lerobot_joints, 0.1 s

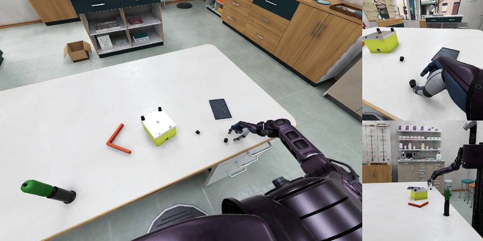R joints -4 53 -3 65 117 -59 -38, 386 -375 803, -6 67 -74, 100 10 0, 17, tips 13 18 105, 13 60 105, 5 36 62, -9 34 56, -18 32 50. Torso joints 714. Base. Head -18 54. Camera 120 -26 1425, 56 -18 -81, -31 -95 0
{"j1.pos": -4.3, "j2.pos": 52.9, "j3.pos": -2.8, "j4.pos": 65.4, "j5.pos": 116.7, "j6.pos": -59.3, "j7.pos": -37.8, "grip.pos": 22, "thumb_x.pos": 12.6, "thumb_y.pos": 18.3, "thumb_z.pos": 104.5, "index_x.pos": 13.1, "index_y.pos": 60.2, "index_z.pos": 105.1, "middle_x.pos": 5.4, "middle_y.pos": 36.4, "middle_z.pos": 62.2, "ring_x.pos": -8.7, "ring_y.pos": 33.5, "ring_z.pos": 55.7, "little_x.pos": -17.6, "little_y.pos": 32.5, "little_z.pos": 49.8, "t1.pos": 713.7, "forward.pos": 0.0, "left.pos": 0.0, "turn_left.pos": 0.0, "pan.pos": -18.1, "tilt.pos": 53.9}

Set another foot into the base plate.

{"j1.pos": -3.9, "j2.pos": 51.7, "j3.pos": -3.6, "j4.pos": 65.6, "j5.pos": 115.8, "j6.pos": -58.2, "j7.pos": -37.8, "grip.pos": 22, "thumb_x.pos": 12.6, "thumb_y.pos": 18.1, "thumb_z.pos": 104.5, "index_x.pos": 13.1, "index_y.pos": 60.3, "index_z.pos": 105.1, "middle_x.pos": 5.4, "middle_y.pos": 36.5, "middle_z.pos": 61.8, "ring_x.pos": -8.7, "ring_y.pos": 33.5, "ring_z.pos": 55.9, "little_x.pos": -17.4, "little_y.pos": 32.4, "little_z.pos": 49.8, "t1.pos": 713.7, "forward.pos": 0.0, "left.pos": 0.1, "turn_left.pos": 0.0, "pan.pos": -18.1, "tilt.pos": 53.9}
